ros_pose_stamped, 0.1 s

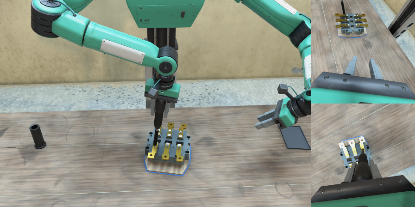R 518 -43 245, -3 -10 -99, -26 -96 10, 35. L 545 316 210, -35 -60 -72, -87 49 1, 36. Camera 1298 -93 864, -80 4 -60, 5 100 0
right_pose: {position: {x: 0.5180, y: -0.0433, z: 0.2452}, orientation: {x: 0.990, y: -0.131, z: -0.009, w: 0.050}}
right_gripper: {position: 0.0353}
left_pose: {position: {x: 0.5449, y: 0.3157, z: 0.2095}, orientation: {x: 0.469, y: -0.799, z: 0.186, w: 0.328}}
left_gripper: {position: 0.0357}

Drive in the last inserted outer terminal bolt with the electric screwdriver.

right_pose: {position: {x: 0.5155, y: -0.0529, z: 0.2444}, orientation: {x: 0.991, y: -0.131, z: -0.009, w: 0.026}}
right_gripper: {position: 0.0004}
left_pose: {position: {x: 0.5446, y: 0.3153, z: 0.2099}, orientation: {x: 0.469, y: -0.799, z: 0.186, w: 0.327}}
